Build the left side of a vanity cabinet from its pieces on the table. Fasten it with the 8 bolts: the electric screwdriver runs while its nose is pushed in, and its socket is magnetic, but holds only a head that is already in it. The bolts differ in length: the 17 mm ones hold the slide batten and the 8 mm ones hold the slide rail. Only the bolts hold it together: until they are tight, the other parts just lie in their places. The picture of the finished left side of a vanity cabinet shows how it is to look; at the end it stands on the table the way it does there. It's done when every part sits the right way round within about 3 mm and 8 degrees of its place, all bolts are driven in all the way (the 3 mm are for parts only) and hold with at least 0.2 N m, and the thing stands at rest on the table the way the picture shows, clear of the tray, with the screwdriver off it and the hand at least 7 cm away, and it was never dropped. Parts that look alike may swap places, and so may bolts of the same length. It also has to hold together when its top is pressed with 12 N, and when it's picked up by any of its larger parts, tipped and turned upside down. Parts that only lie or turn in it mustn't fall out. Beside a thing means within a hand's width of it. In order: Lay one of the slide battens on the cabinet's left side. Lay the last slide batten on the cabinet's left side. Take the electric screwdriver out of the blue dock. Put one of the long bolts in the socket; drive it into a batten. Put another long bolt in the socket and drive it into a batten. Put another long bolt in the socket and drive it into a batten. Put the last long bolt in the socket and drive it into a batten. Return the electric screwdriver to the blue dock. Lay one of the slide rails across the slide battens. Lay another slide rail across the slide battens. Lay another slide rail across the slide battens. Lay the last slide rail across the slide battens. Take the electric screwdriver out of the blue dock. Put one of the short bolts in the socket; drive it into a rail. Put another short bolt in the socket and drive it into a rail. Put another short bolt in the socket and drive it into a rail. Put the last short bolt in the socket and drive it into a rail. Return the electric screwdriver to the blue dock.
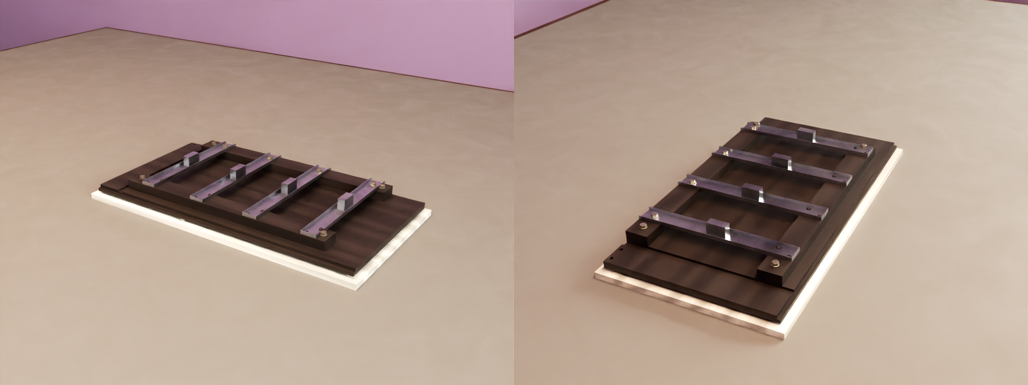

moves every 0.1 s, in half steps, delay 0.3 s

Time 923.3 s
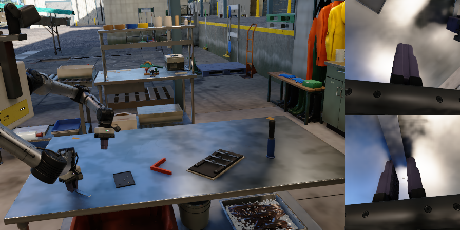C518 R363703596500600500443500418016e375633519 L398670638494591460428468438000e351614721

R528458487511486487500 L519462441495476528540
R538462484515482480500e516462459 L518464443495478528540
R541464480519480477500 L517464445496478528534
R541466480517480476500 L517464446498478529500
R540468482515480476500 L515468450498478529500
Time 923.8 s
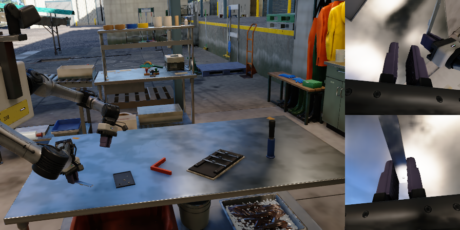C518 R368691594508599507450510414016e379627514 L403660622481586453452450428020e363621711

R537468485516480474500 L516468455498478529500
R537468485516480472500 L515470457500480530500
R536468483514480471500e498472457 L513472458502480530500
R534468482512482470500 L512474460502482530500
R532470486512482470500 L511474462502482530500
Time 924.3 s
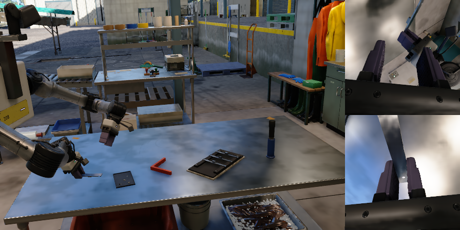C518 R379681589528592526472534410016e381618501 L408650608469578446484440422050e373624699

R530472487512482470500 L511476463502482530500
R530472487512482470500 L509478467504482531500
R528474487511484470500e485492463 L509478469504482531500e521494471
R527474488509486467500 L508478471506484532500
R525474490509486467500 L509480475506486532500
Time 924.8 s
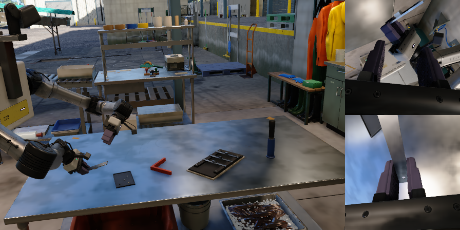C518 R388673585546578543500548412016e379613489 L411643597456569442516442420050e381625689

R523476489509486467500 L506482477506486532500
R523478489507488467500e478506471 L504486478507486534500
R523478489508490465500 L505488480507486534500
R520480490508490465500 L503488484508488532500
R519480490508490465500e474516476 L503488486510488533500
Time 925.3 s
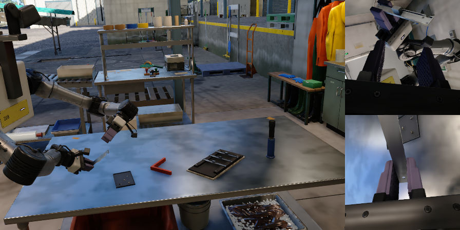C518 R395666582560557556527551419016e374612480 L413638590446557438543456421050e386624681

R516480491506492464500 L502490488510490533500
R515480493506492464500 L503490491510490533500
R513482494506494464500 L498494493510492531500
R513484494506496464500e477522492 L494498492511494529500
R511486493506496464500 L488502487508494524500
